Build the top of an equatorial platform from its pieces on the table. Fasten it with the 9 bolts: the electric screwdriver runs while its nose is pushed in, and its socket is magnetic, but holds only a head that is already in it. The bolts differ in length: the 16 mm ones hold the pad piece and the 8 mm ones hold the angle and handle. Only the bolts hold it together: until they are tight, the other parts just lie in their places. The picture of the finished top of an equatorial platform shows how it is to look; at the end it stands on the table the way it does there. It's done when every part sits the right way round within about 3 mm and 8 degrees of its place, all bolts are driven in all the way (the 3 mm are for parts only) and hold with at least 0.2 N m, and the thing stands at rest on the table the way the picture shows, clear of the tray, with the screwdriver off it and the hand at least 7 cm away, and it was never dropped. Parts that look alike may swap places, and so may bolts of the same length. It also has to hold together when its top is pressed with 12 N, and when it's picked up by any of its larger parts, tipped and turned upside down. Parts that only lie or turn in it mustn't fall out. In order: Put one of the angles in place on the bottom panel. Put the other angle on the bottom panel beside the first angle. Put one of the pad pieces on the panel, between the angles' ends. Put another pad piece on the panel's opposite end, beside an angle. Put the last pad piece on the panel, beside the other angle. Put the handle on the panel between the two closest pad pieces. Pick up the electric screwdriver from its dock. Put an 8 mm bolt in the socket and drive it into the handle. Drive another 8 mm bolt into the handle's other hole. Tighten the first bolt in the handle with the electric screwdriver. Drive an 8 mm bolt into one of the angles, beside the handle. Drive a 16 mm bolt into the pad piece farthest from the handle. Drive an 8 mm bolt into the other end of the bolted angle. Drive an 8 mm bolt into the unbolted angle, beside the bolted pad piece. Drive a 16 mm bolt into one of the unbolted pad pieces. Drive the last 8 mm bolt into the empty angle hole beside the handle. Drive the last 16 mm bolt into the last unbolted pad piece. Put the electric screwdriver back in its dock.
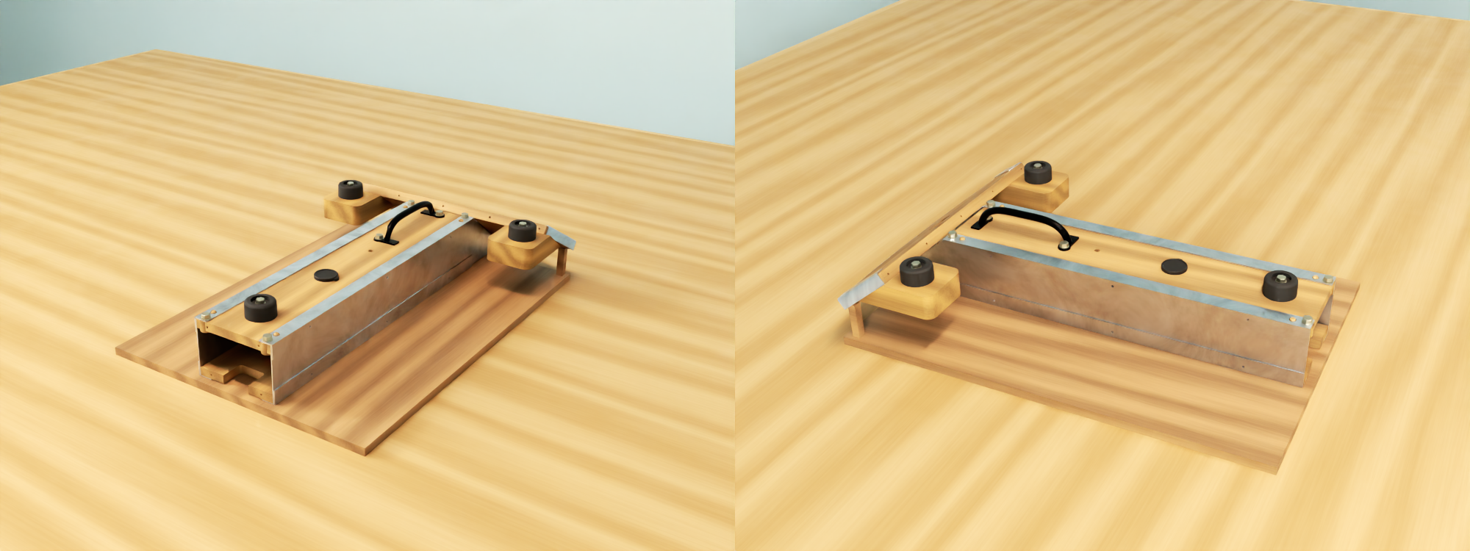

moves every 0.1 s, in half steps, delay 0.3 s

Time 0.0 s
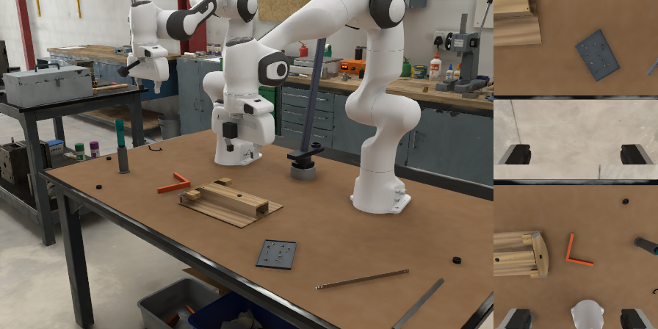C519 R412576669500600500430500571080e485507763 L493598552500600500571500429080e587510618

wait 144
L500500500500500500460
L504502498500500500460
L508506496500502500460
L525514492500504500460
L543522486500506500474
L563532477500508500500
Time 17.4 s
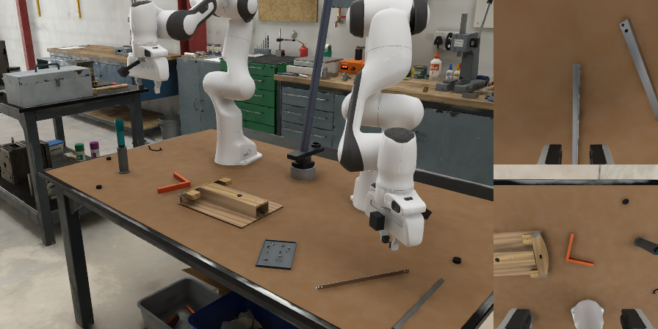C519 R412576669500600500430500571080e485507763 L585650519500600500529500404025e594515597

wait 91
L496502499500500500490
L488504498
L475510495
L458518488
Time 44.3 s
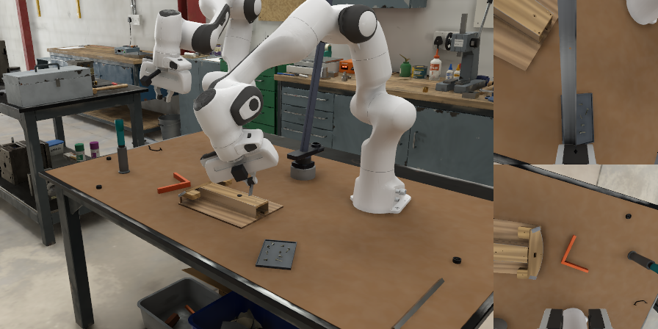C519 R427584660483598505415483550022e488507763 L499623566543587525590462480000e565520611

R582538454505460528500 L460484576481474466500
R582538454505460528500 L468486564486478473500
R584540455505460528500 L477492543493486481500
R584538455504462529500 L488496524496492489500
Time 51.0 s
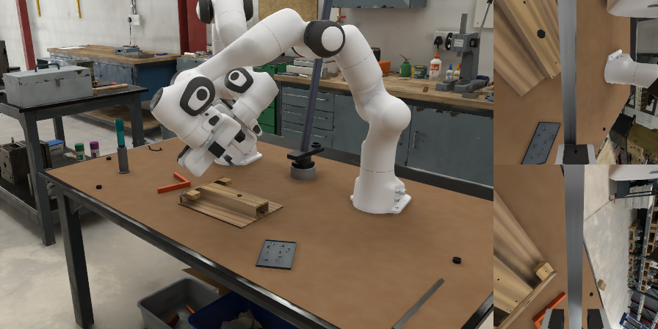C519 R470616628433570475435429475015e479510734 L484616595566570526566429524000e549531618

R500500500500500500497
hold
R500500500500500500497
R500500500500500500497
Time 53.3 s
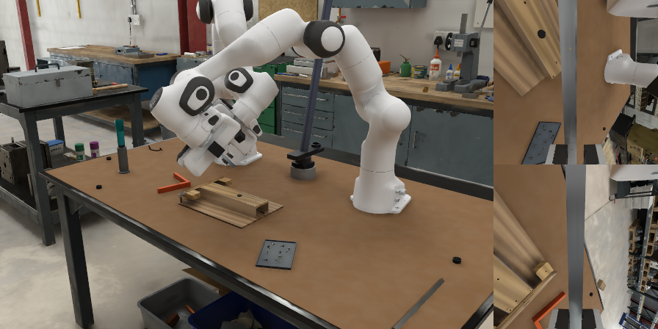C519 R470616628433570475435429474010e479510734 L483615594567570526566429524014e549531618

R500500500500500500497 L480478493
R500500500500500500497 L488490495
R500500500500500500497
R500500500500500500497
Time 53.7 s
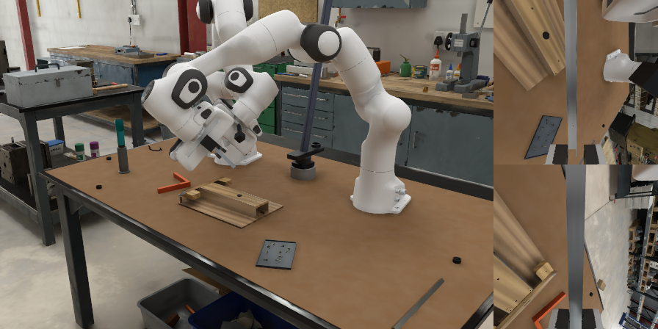C519 R470616628433570475435429474010e479510734 L478610592566570526566429524014e546534617

R500498500500500500497 L502500501
R500498500500500500497
R500500500500500500497
R500500500500500500497
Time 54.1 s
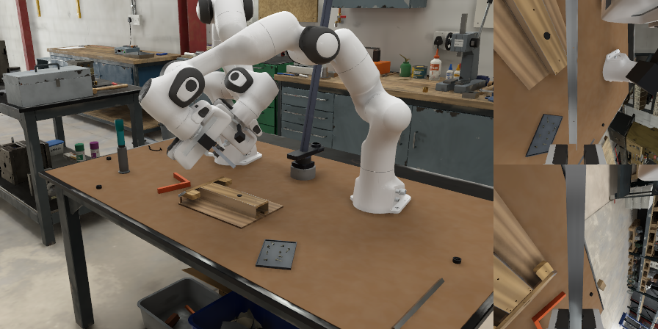C519 R470616628433570475435429474010e479510734 L477609592566570526566429524014e545535616

R500500500
hold
R500500500500500500497
R500500500500500500497
R500500500500500500497
R500500500500500500497
R500500500500500500497
R500500500500500500497
R500500500500500500497
R500500500500500500497
R500500500500500500497
R500500500500500500497
R500500500500500500497
R500500500500500500497
R500500500500500500497
R500500500500500500497
R500500500500500500497
R500500500500500500497
R500500500500500500497
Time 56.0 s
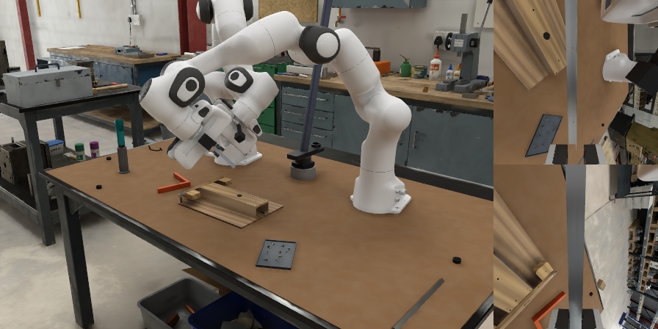C519 R470616628433570475435429474010e479510734 L477609592566570526566429524014e545535616

R500500500500500500497
R500500500500500500497
R500500500500500500497
R500500500500500500497
R500500500500500500497
R500500500500500500497
R500500500500500500497
R500500500500500500497
R500500500500500500497
R500500500500500500497
R500500500500500500497
R500500500500500500497
R500500500500500500497
R500500500500500500497
R500500500500500500497
R500500500500500500497
R500500500500500500497
R500500500500500500497
R500500500500500500497
R500500500500500500497
R500500500500500500497
R500500500500500500497
R500500500500500500497
R500500500500500500497
R500500500498500499497
R500500500498500499497
R500498500500500500497
R500498500500500500497
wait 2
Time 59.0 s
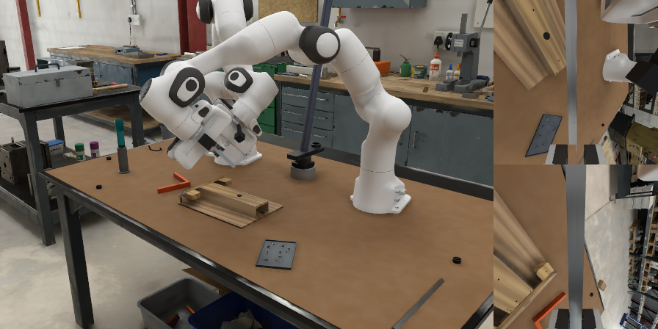C519 R470616628434570475435429474010e479510734 L477609592566570526566429524014e545535616

R500502500
R502508504503498497500
R505518512509494489500
R509534523515488479497
R515550536522480467500 L501500498500500500510
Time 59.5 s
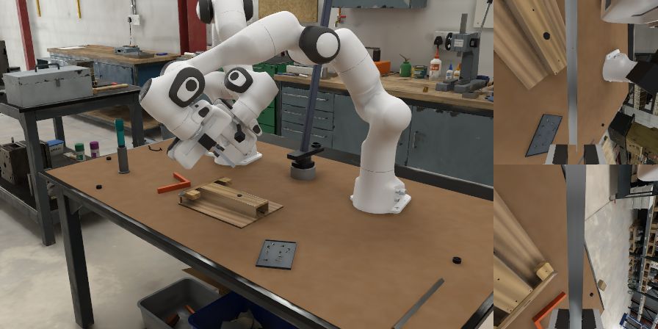C519 R470617629434571475434430474010e479510734 L477609592566570526566429524014e545535616

R520564551530474457500 L505502494500500503500
R524574559532470452500 L517504486502502507500
R525580560532468449500 L535508474505506512500
R524580556529468449500 L551512464509508518500
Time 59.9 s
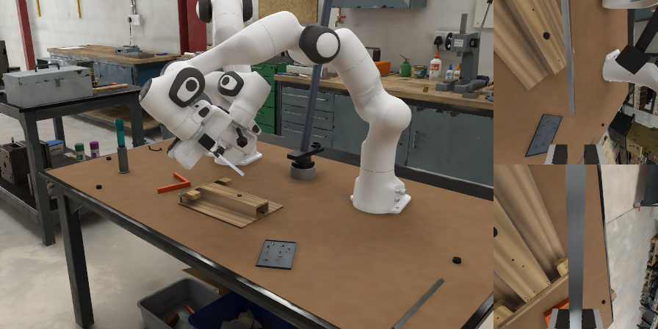C519 R473626636454587480426451454010e478510736 L477609592566571526566429524024e546535616

R520574548523472457500 L568518453511510522500
R516568537517480467500 L580520444512512526500
R511560525512488479497 L587522439514512527500
R506550515507494488497 L585522441514512527500
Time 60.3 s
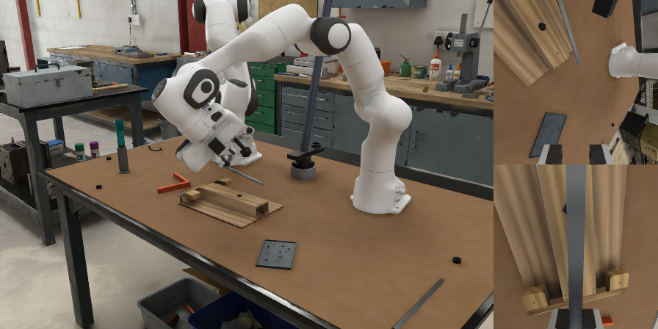C519 R478641646487599493428486432010e475510734 L485612586560575526574435517024e552529616

R503536505501498496497 L586522444514510527500
R502524501500500500497 L586522444514512527500
R500512500500500500497 L585524441512512526500
L584524440509514523500
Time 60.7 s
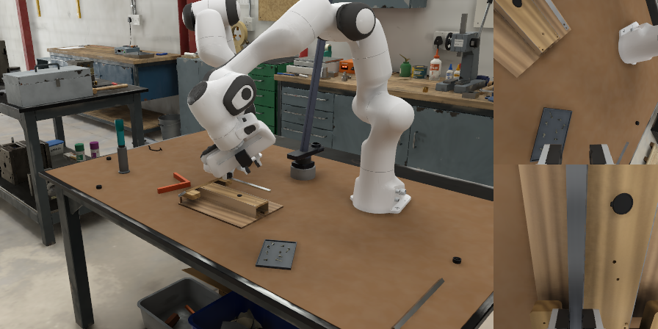C519 R479653651501600500433501426010e466515725 L503617573548583530586449503024e566518614

R500500500500500500497 L584524437505514522500
R500500500500500500497 L582522438501516521500
R500500500500500500497 L583522441496516520500
R500500500500500500497 L584522443495518522500
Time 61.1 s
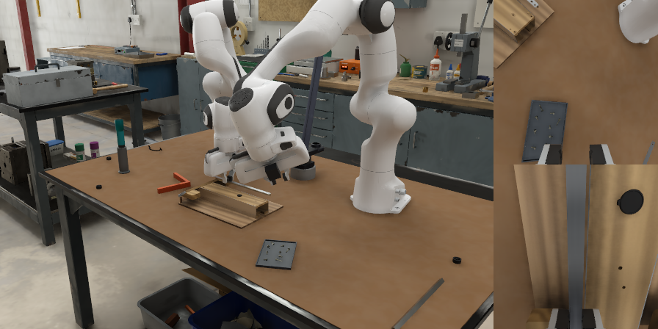C519 R480655651501600500433500426010e464516723 L524623559533588533594468489024e580513612

R500500500500500500497 L587524442495518522500
R500500500500500500497 L588524441495518522500
R500500500500500500497 L587524439496516520500
L585522438496516520500
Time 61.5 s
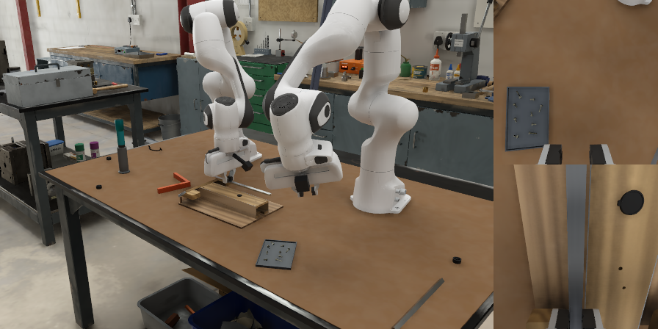C519 R480655651501600500433500426010e464516723 L542628547523593528596484477024e588511612

R500500500500500500497 L585524435496518517500
L586526437493518515500
L587524439491518511500
L585522441488520508500
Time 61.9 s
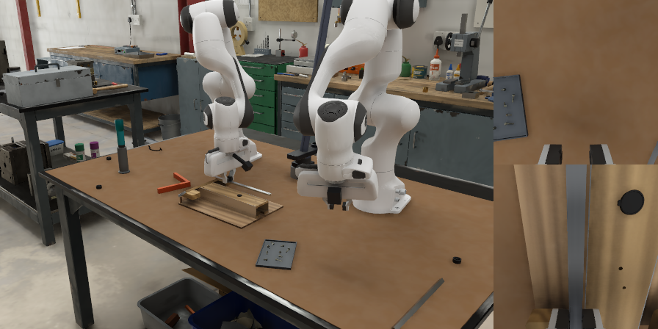C519 R480655651501600500433500426010e464516723 L560633533512596524593498464024e592511609

L587522439486520507500
L588524441485520506500
L587524439485520506500
L584526440486520507500
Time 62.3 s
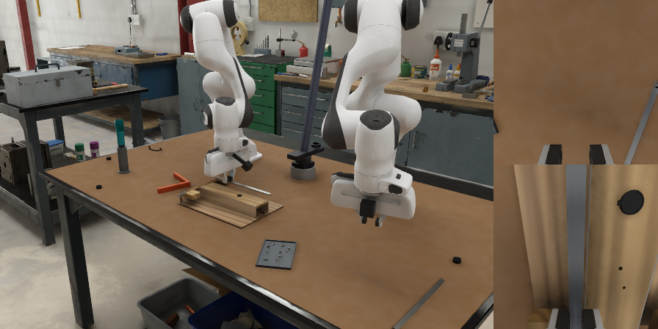C519 R480655651501600500433500426010e464516723 L578638521507598516587502450024e593512603

L581526440486518507500
L574528445486516507500
L559530458489514507500e495524456
L540532471493510505500
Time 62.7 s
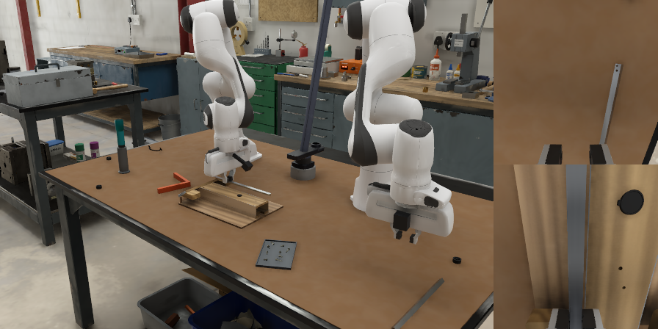C519 R480655651501600500433500426010e464516723 L596643508503600506578501438024e593516595

L520530483
L509524492497502500500
L501514498
L498506499
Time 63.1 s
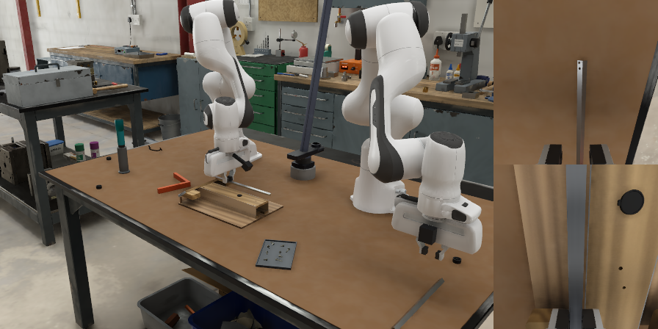C519 R480655651501600500433500426010e464516723 L606649501500600501573501432024e592521587

hold
hold
hold
hold
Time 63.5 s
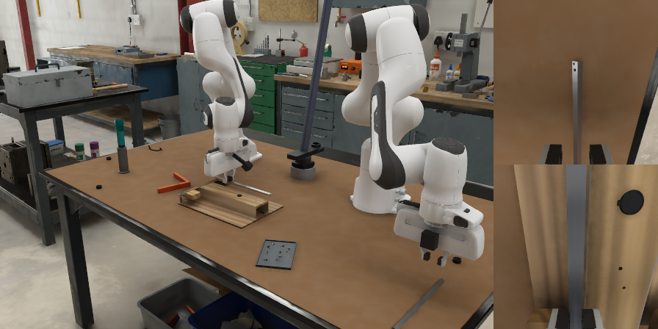C519 R480655651501600500433500426010e464517723 L606651501500600500573500431024e592522586

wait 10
R498502496
R495504493498500499500
R493510489
R492514488500500497500
R495514491
